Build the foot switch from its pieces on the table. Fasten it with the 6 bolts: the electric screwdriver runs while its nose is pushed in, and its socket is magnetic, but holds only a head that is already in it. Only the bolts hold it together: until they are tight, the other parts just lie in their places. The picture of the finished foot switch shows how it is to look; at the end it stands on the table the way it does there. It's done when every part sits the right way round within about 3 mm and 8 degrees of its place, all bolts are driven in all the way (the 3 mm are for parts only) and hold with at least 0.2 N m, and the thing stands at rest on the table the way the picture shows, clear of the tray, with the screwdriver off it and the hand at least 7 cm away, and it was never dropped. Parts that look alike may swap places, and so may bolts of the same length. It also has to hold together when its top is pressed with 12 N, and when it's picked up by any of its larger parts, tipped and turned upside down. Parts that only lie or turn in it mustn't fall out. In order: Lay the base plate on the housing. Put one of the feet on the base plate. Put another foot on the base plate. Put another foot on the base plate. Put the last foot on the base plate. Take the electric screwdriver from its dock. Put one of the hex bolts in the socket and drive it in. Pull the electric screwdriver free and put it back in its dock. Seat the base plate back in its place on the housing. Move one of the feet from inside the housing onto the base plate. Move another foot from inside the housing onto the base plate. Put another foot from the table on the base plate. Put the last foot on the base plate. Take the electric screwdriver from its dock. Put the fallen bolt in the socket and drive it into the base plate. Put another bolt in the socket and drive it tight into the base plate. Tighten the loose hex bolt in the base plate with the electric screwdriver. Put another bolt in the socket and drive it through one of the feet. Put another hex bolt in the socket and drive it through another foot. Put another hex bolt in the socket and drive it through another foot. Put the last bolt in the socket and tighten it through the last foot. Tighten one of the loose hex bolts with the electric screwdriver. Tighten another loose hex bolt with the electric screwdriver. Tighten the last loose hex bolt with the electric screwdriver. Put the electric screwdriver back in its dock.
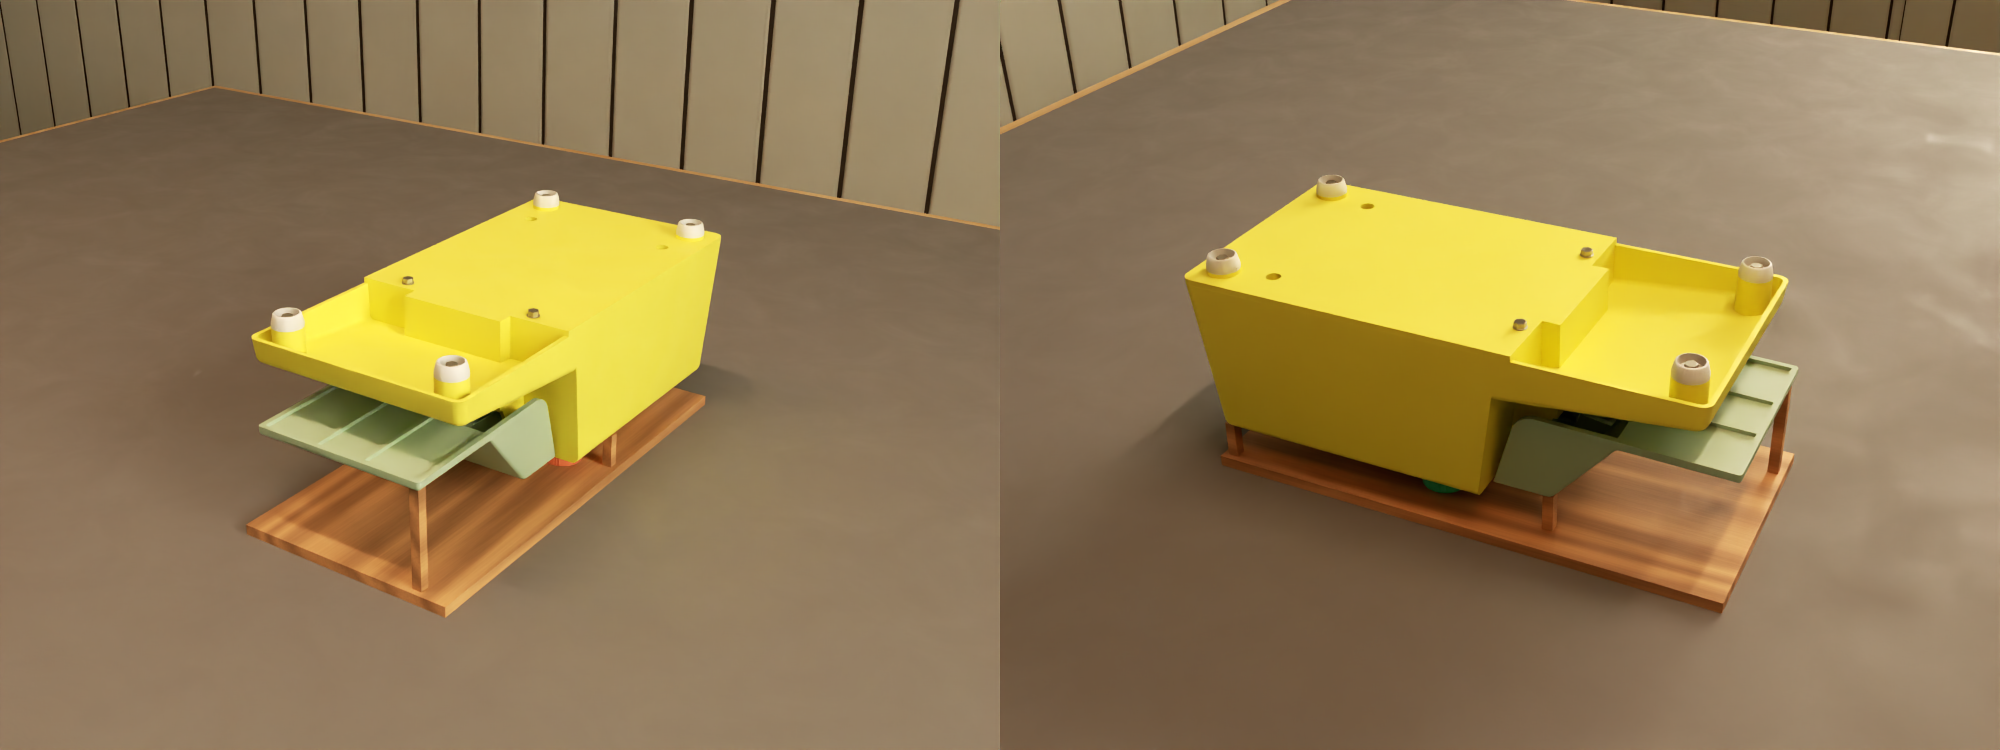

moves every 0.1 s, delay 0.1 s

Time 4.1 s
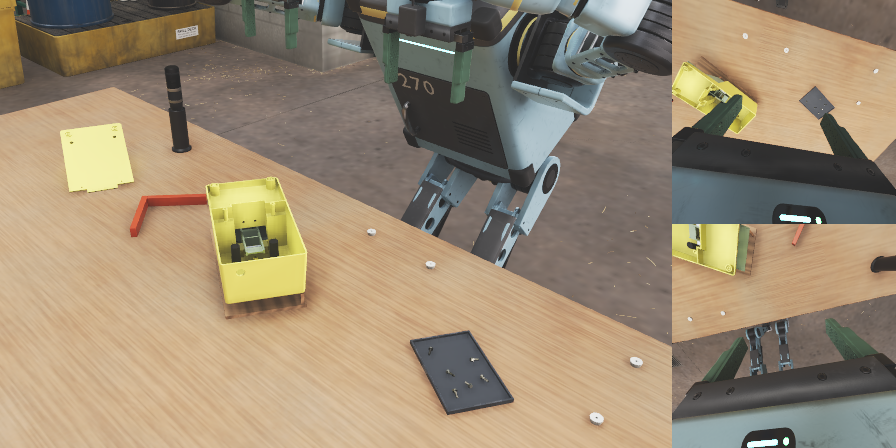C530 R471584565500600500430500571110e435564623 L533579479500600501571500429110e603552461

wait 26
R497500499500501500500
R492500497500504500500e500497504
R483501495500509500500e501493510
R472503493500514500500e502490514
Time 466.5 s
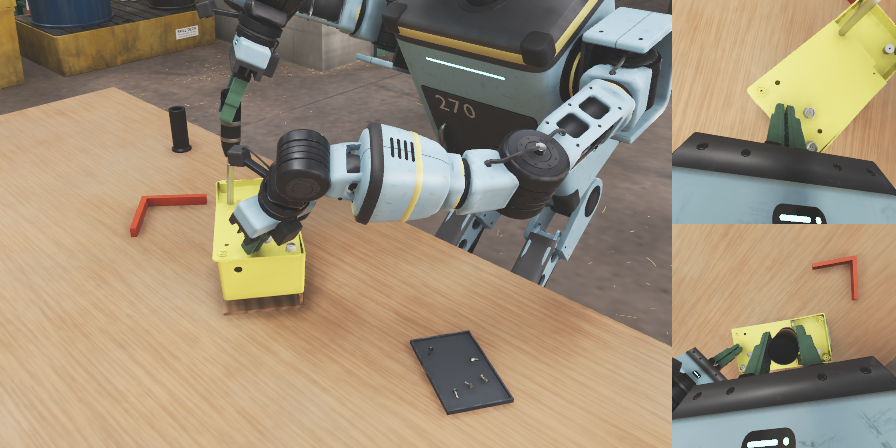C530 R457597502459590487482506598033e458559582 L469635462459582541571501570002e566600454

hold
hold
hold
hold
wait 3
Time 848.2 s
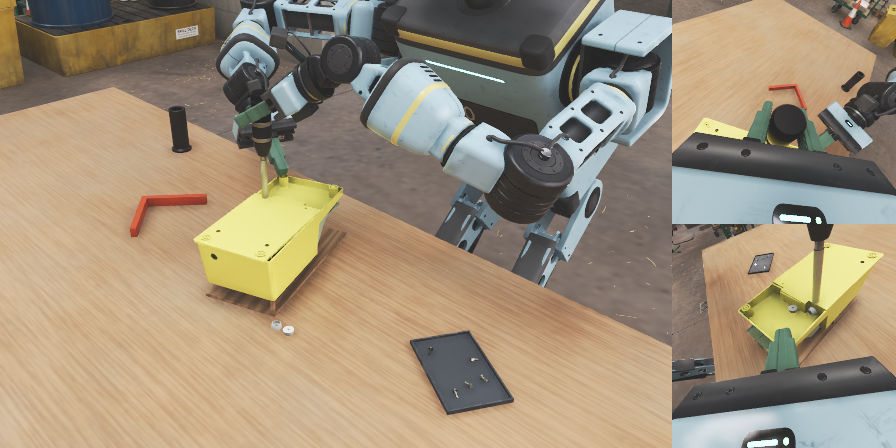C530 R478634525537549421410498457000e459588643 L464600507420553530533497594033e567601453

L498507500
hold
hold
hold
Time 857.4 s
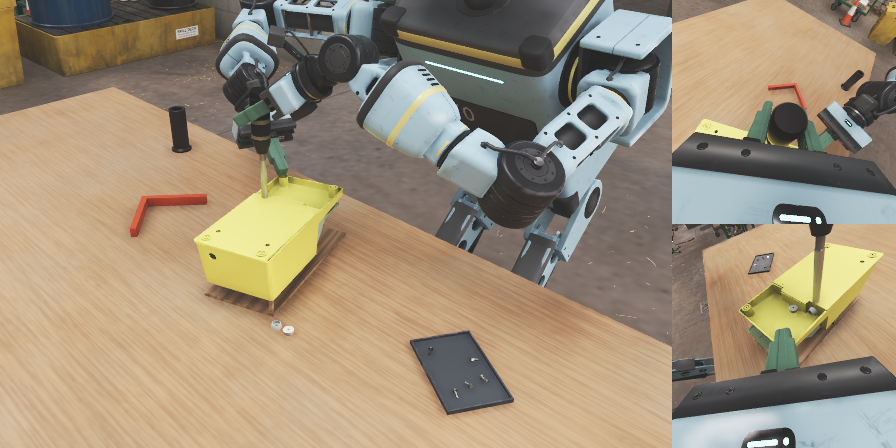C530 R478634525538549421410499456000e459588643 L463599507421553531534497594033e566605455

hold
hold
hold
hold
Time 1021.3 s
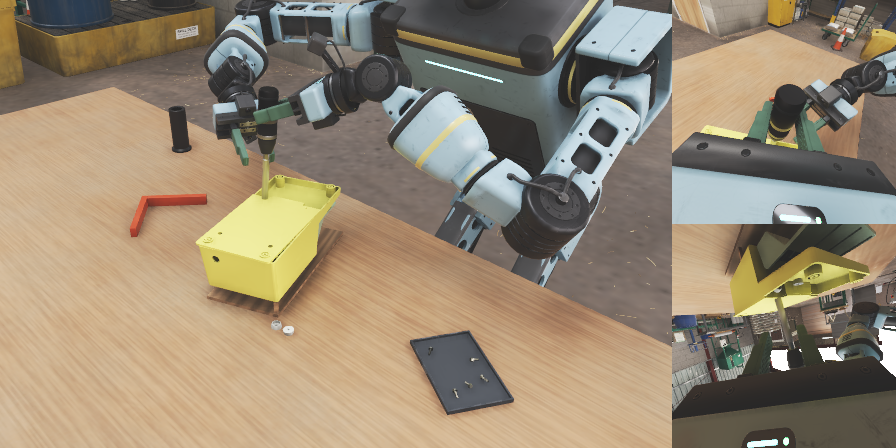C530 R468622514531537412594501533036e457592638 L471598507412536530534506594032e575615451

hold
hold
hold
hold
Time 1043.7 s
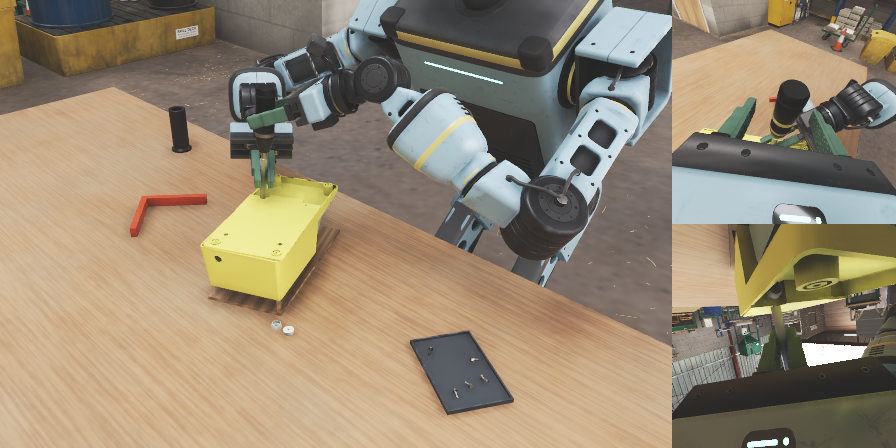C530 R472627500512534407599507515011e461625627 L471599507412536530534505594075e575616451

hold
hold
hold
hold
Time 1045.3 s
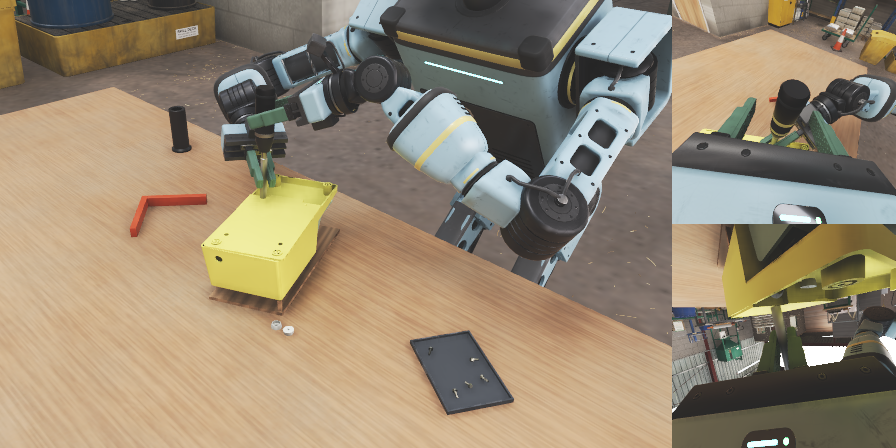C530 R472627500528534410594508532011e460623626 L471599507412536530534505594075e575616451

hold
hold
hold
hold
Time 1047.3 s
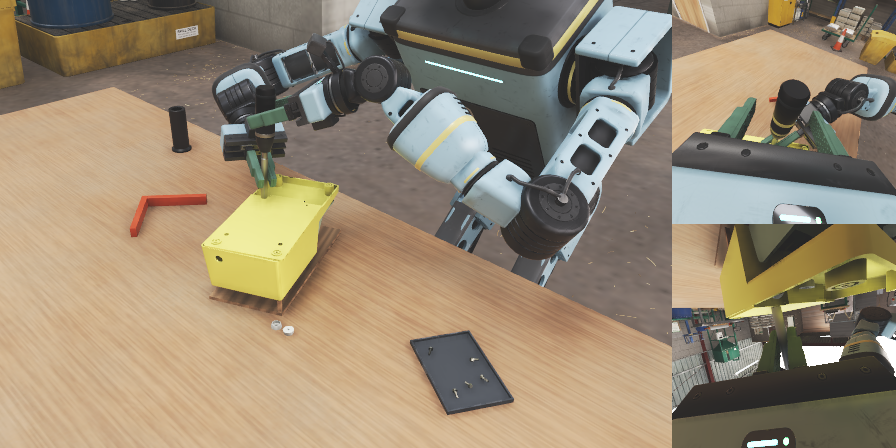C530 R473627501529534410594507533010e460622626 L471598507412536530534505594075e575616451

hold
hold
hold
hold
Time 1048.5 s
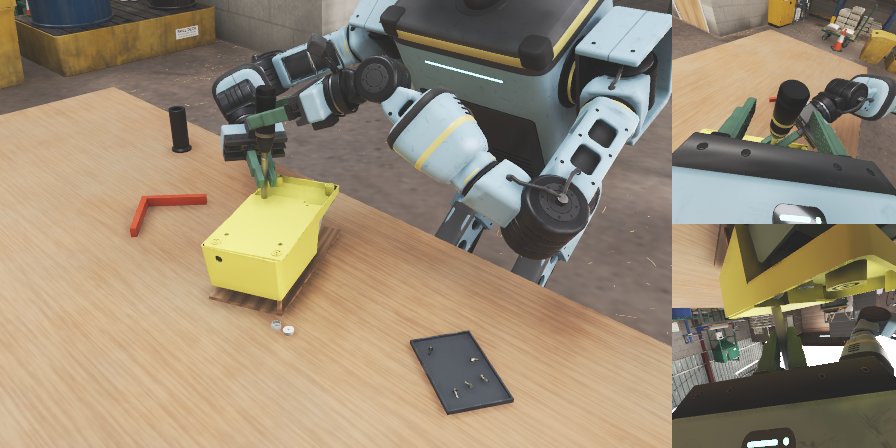C530 R473627501529533410594507533010e460622626 L471598507412536530534505594075e575616451

hold
hold
hold
hold
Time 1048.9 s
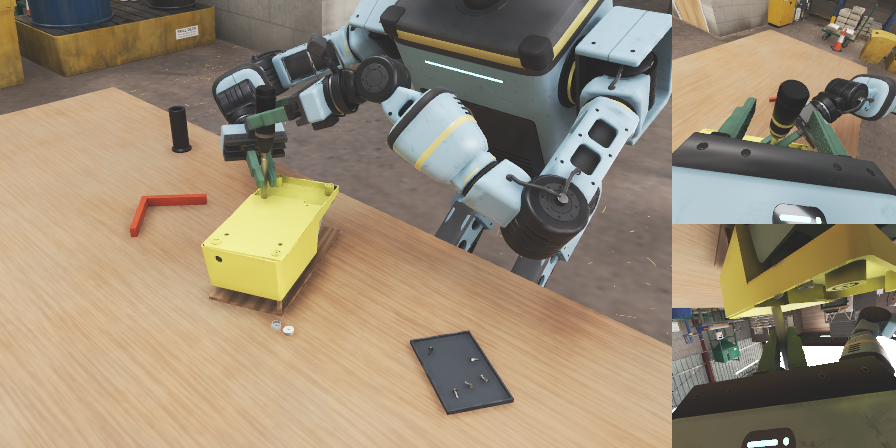C530 R473627501529534410594507533010e460622626 L471598507412536530534505594075e575616451

hold
hold
hold
hold
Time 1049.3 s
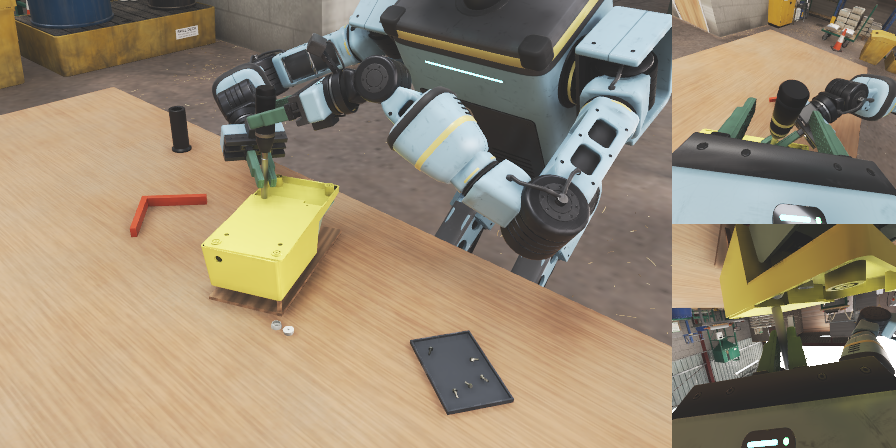C530 R473627501529534410594507533010e460622626 L471598507412536530534505594075e575616451

hold
hold
hold
hold
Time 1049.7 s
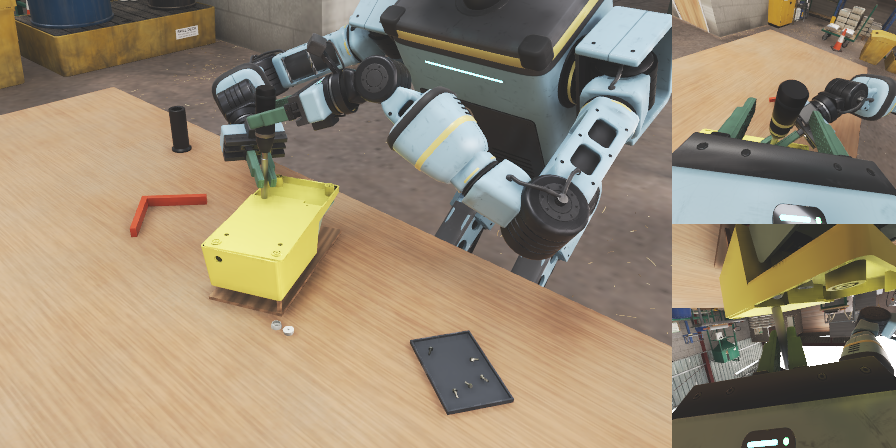C530 R473627501530534411594507534010e460622626 L471598507412536530534505594075e575616451

hold
hold
hold
hold
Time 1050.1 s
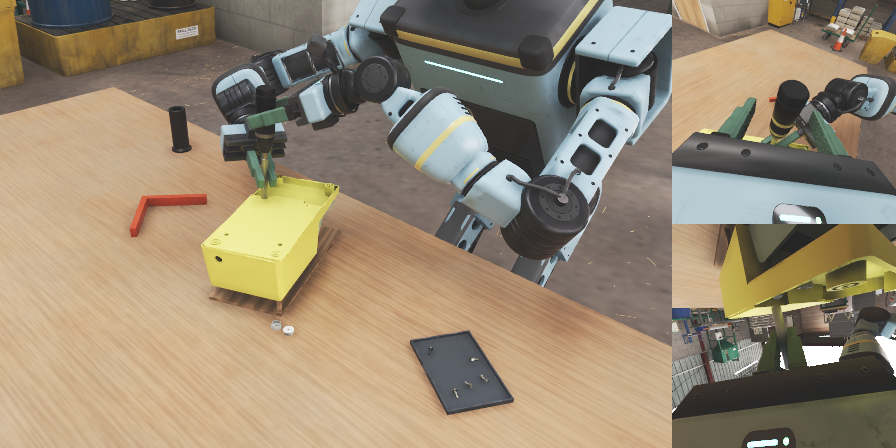C530 R473627501530534411594507534010e460622626 L471598507412536530534505594075e575616451

hold
hold
hold
hold
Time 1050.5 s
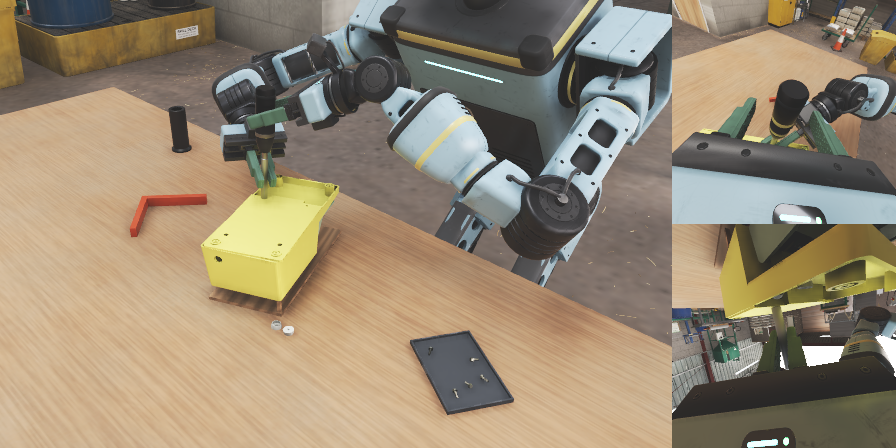C530 R473627501529534410594507533010e460622626 L471598507412536530534505594075e575616451

hold
hold
hold
hold
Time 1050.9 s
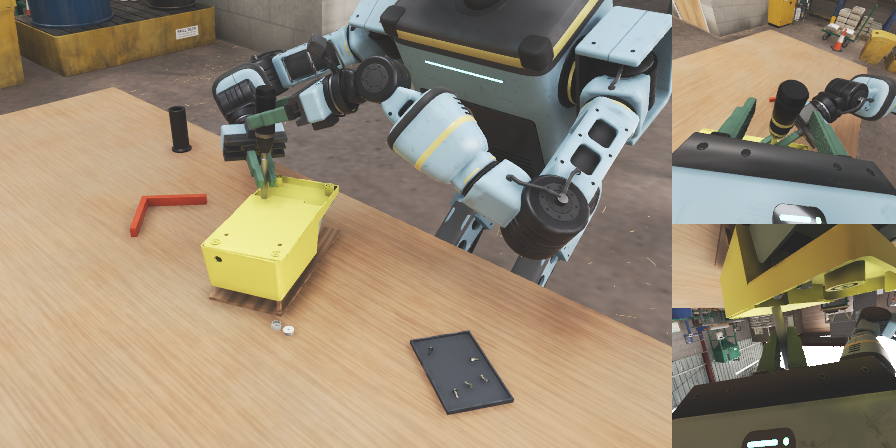C530 R473627501529534411594507533010e460622626 L471598507412536530534505594075e575616451

hold
hold
hold
hold
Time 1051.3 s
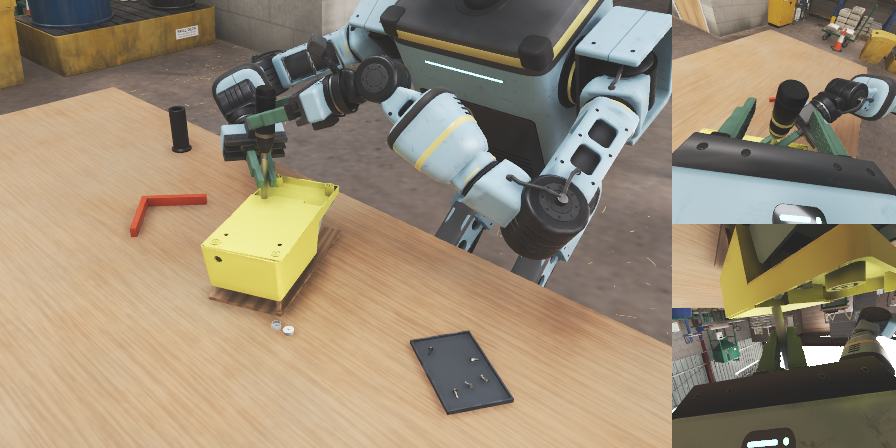C530 R473627501529534410594507533010e460622626 L471598507412536530534505594075e575616451

hold
hold
hold
hold
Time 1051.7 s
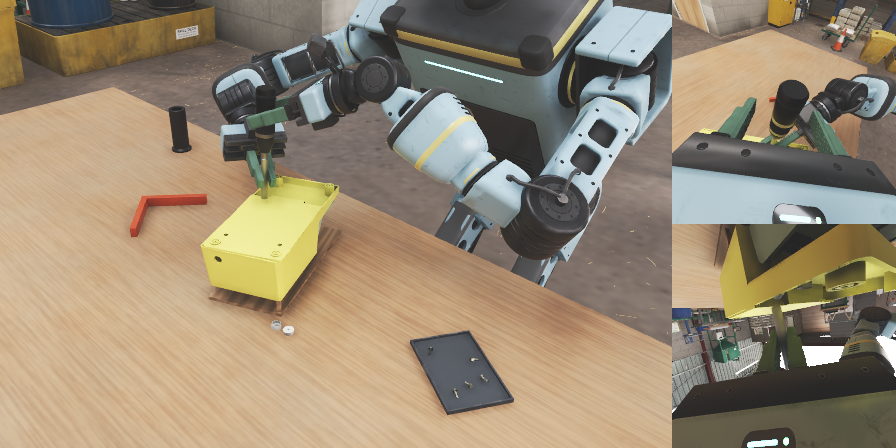C530 R473627501529534411594507534010e460622626 L471598507412536530534505594075e575616451

hold
hold
hold
hold
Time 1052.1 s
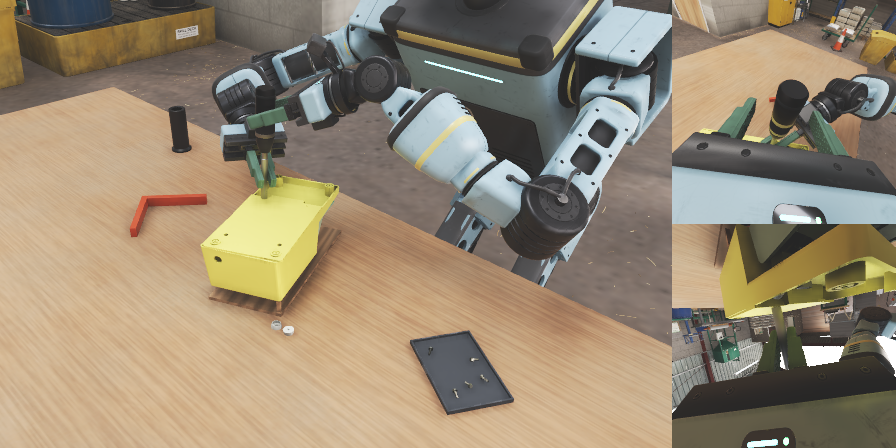C530 R473627501529534411594507534010e460622626 L471598507412536530534505594075e575616451

hold
hold
hold
hold
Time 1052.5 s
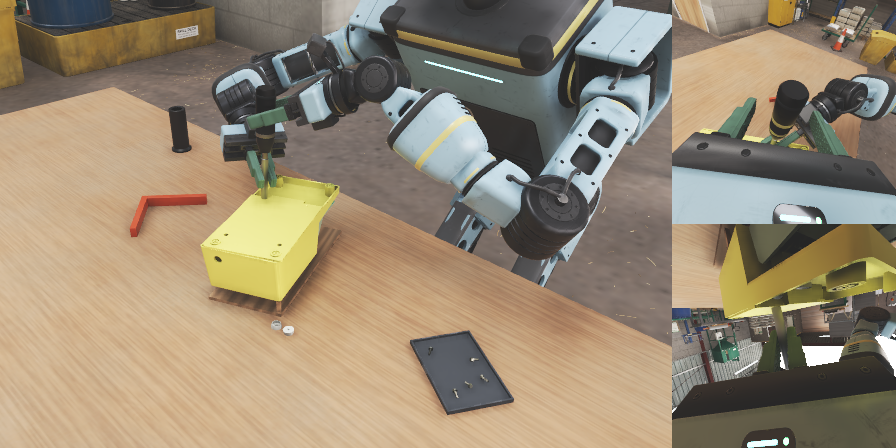C530 R473627501530534411594507534010e460622626 L471598507412536530534505594075e575616451

hold
hold
hold
hold
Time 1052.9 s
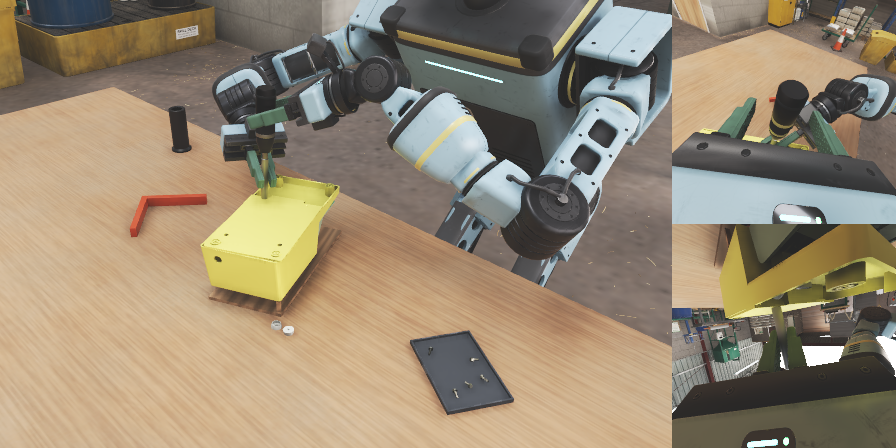C530 R473627501529534410594507533010e460622626 L471598507412536530534505594075e575616451

hold
hold
hold
hold
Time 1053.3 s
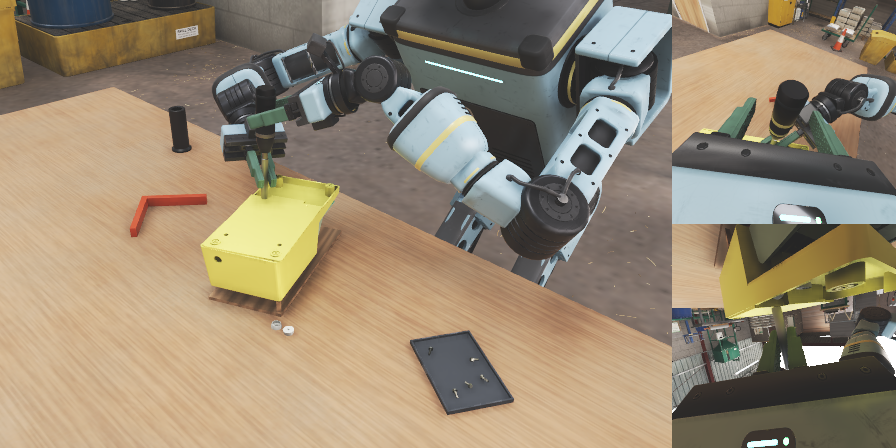C530 R473627501529534411594507533010e460622626 L471598507412536530534505594075e575616451

hold
hold
hold
hold
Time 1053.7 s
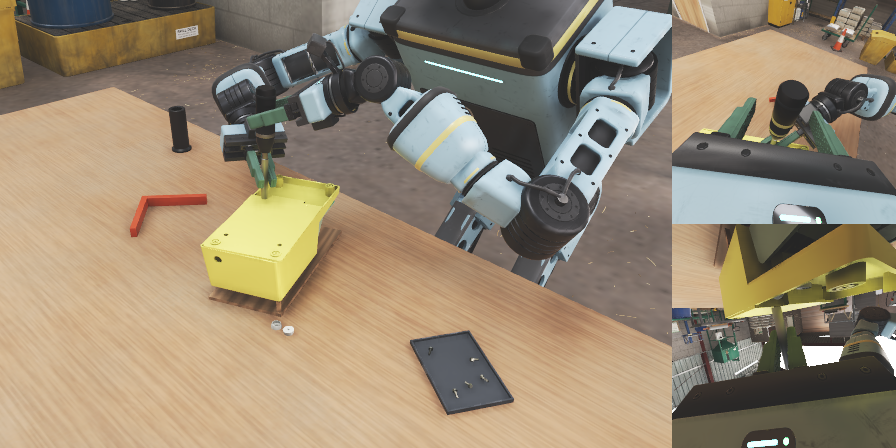C530 R473627501529534411594507534010e460622626 L471598507412536530534505594075e575616451

hold
hold
hold
hold
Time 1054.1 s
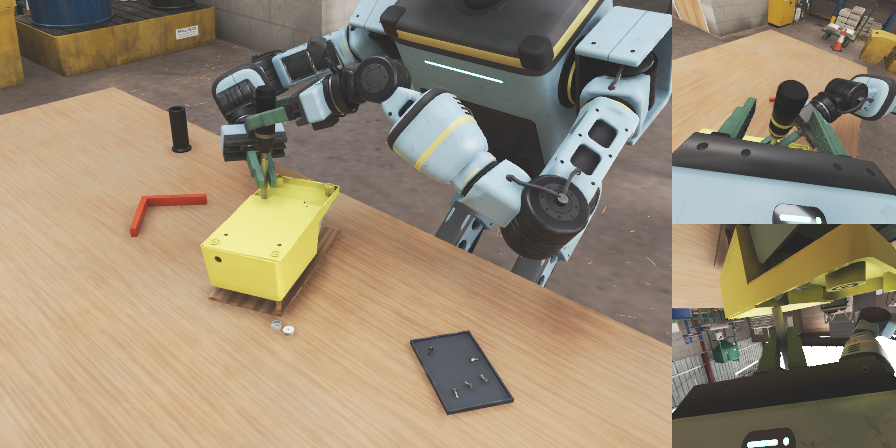C530 R473627501529534411594507534010e460622626 L471598507412536530534505594075e575616451

hold
hold
hold
hold
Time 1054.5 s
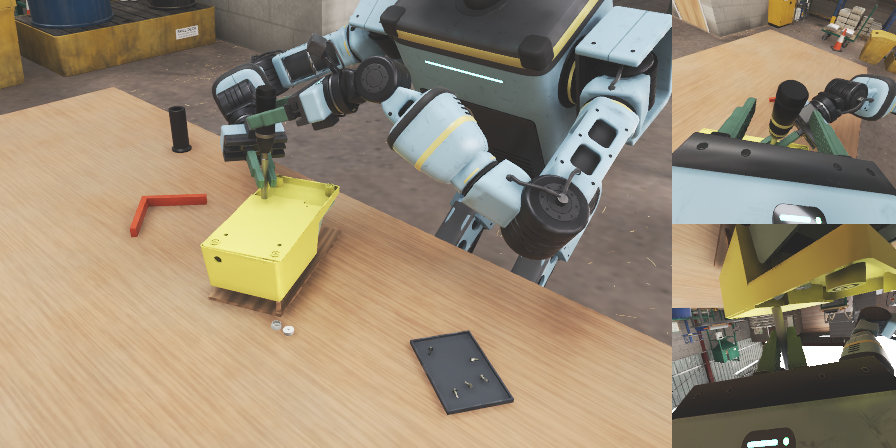C530 R473627501529534410594507534010e460622626 L471598507412536530534505594075e575616451

hold
hold
hold
hold
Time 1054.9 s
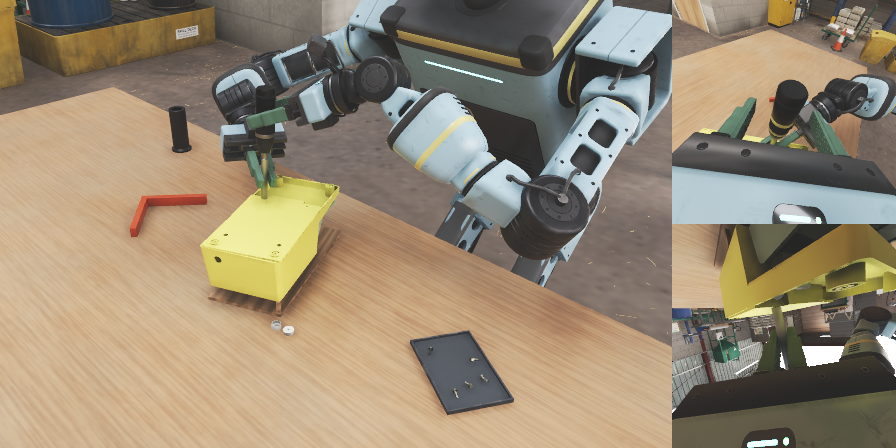C530 R473627501529534410594507533010e460622626 L471598507412536530534505594075e575616451

hold
hold
hold
hold
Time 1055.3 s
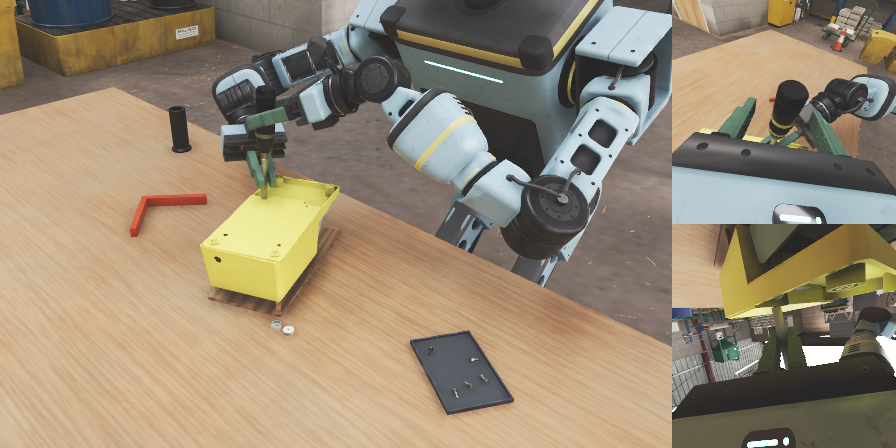C530 R473627501529534410594507534010e460622626 L471598507412536530534505594075e575616451

hold
hold
hold
hold
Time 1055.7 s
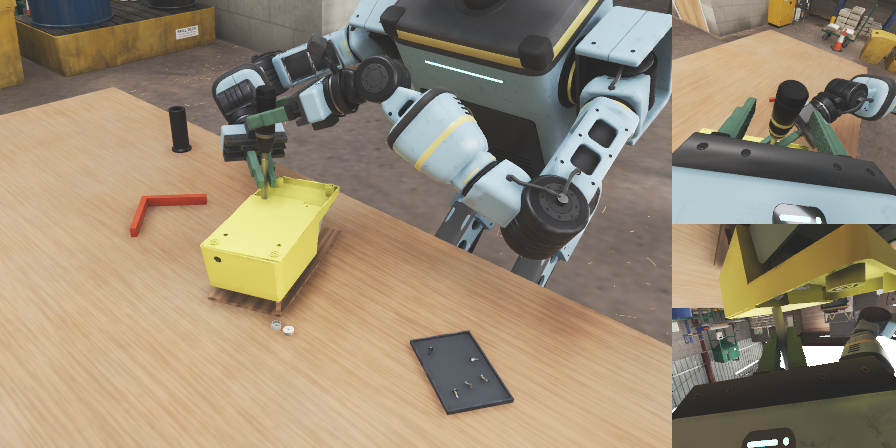C530 R473627501529534411594507534010e460622626 L471598507412536530534505594075e575616451

R500500499
hold
hold
hold
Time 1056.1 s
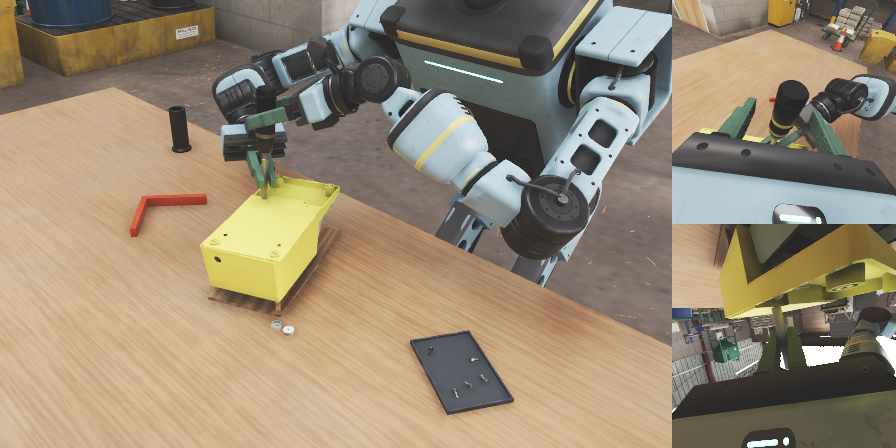C530 R473627501529534411594507534010e460622626 L471598507412536530534505594075e575616451

hold
hold
hold
hold
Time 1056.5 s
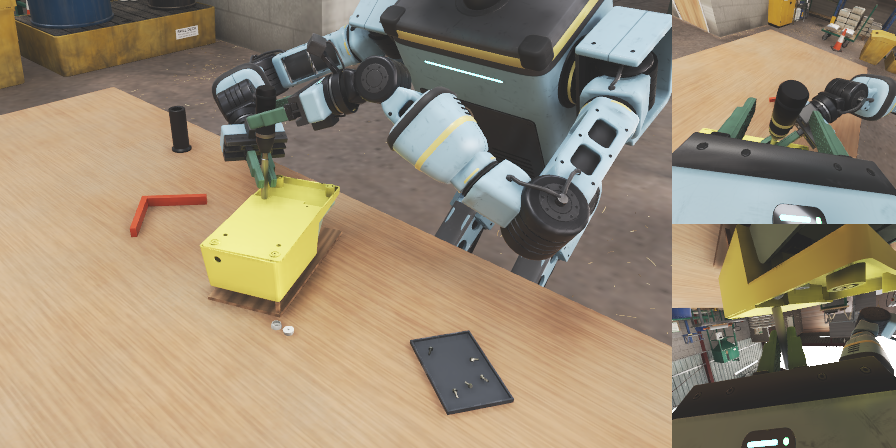C530 R473627501529534411594508534010e460622626 L471598507412536530534505594075e575616451

hold
hold
hold
hold
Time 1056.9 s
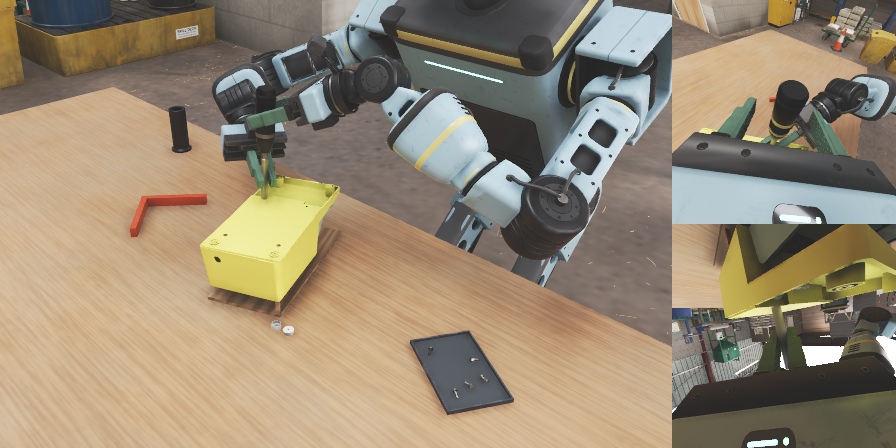C530 R473627501529534410594507533010e460622626 L471598507412536530534505594075e575616451

hold
hold
hold
hold
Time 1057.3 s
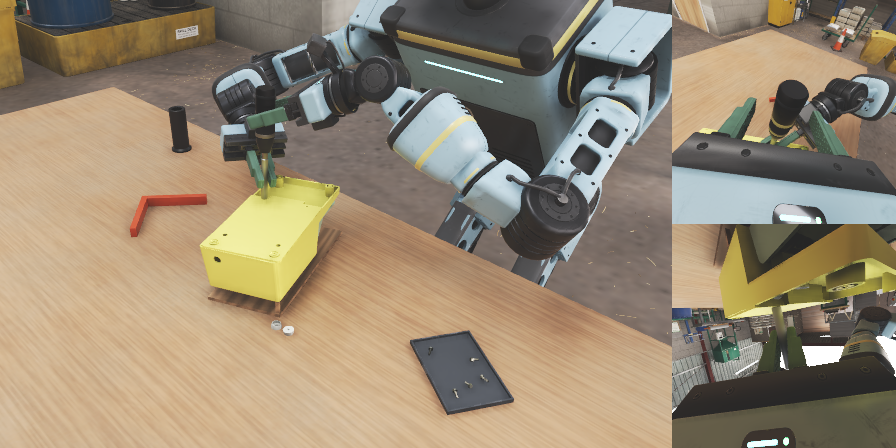C530 R473627501529534411594507534010e460622626 L471598507412536530534505594075e575616451

hold
hold
hold
hold
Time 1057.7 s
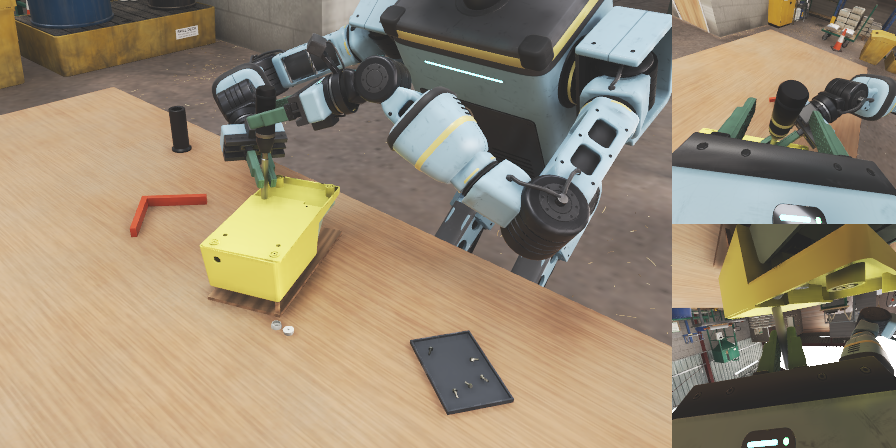C530 R473627501529534411594507534010e460622626 L471598507412536530534505594075e575616451

hold
hold
hold
hold
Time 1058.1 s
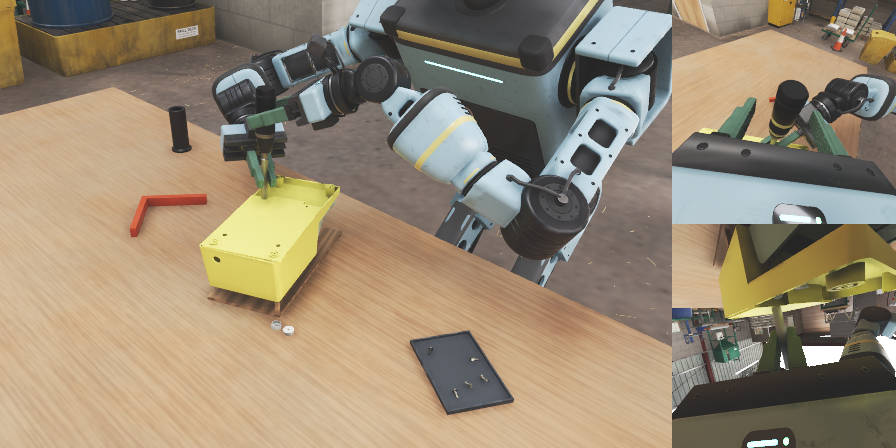C530 R473627501529534410594507533010e460622626 L471598507412536530534505594075e575616451

hold
hold
hold
hold
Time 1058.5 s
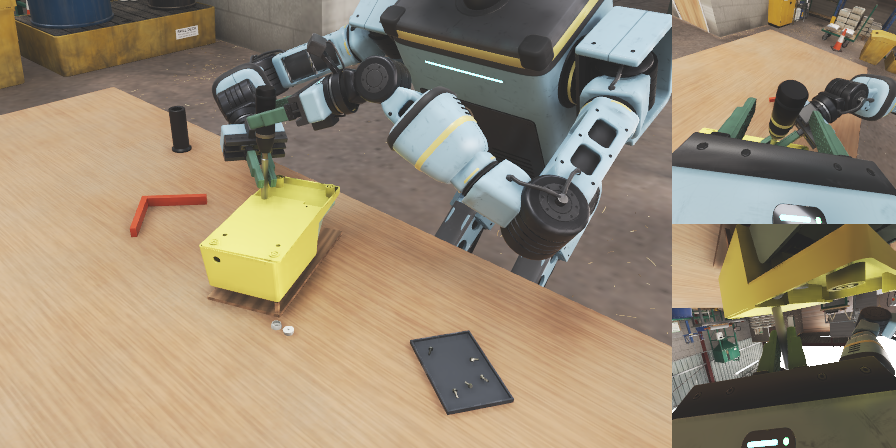C530 R473627501529534410594507533010e460622626 L471598507412536530534505594075e575616451

hold
hold
hold
hold
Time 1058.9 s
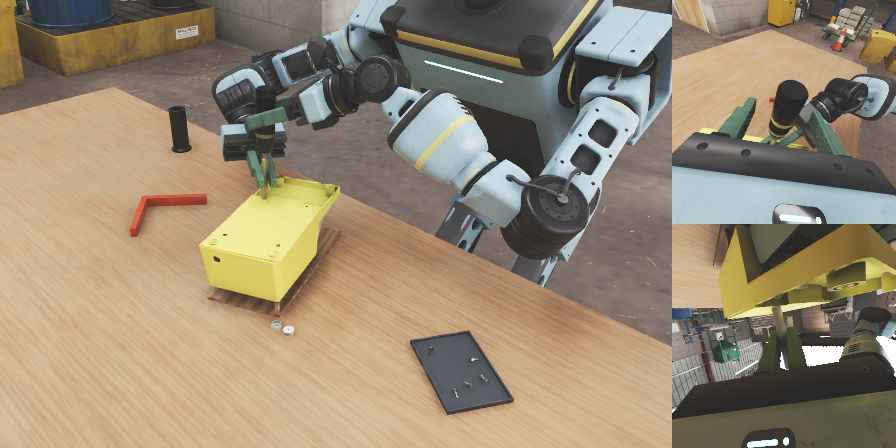C530 R473627501529534411594508534010e460622626 L471598507412536530534505594075e575616451

hold
hold
hold
hold
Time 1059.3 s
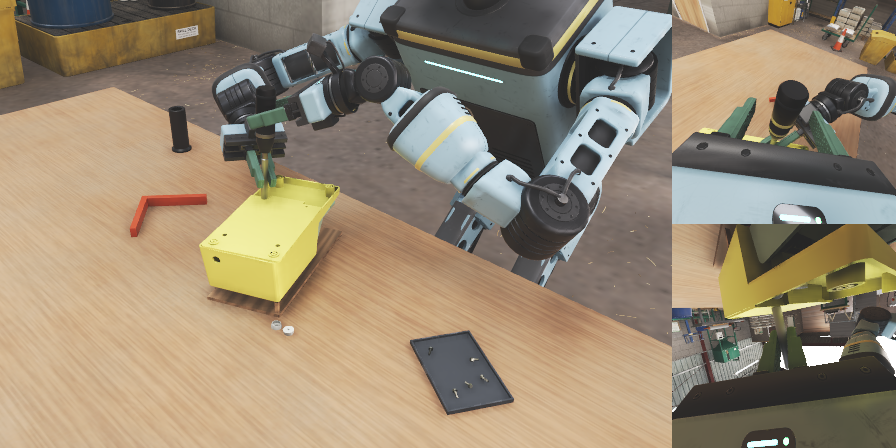C530 R473627501529534410594507533010e460622626 L471598507412536530534505594075e575616451

hold
hold
hold
hold
